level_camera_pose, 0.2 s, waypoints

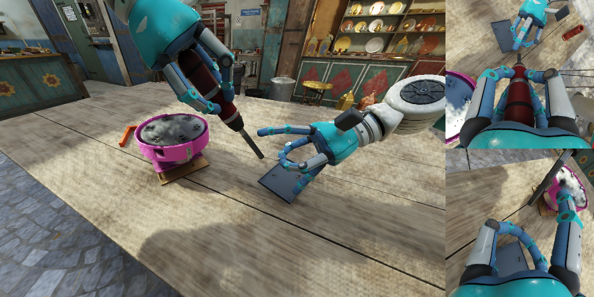R 115 204 225, -83 55 0, 12 17 98, 0, tips 0 -5 111, 75 0 122, 0 5 110, -85 0 118. L -8 75 220, 60 80 -2, 75 -57 -33, 23, tips 0 19 122, 19 0 122, 0 -18 122, -16 0 122. Base. Head 7 37. Camera 322, 0 60 80, 100 0 0
R529551306417555500512517598000t500500500i500500500m500500500r500500500 L498519305560580498575443467023t500500500i500500500m500500500r500500500 B500500500 E500500

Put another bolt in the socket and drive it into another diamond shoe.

R528551306416554500512517598000t500507495m500490492 L503519305560580498575443467008t502476485i464499473m507534476r530499479 E499500
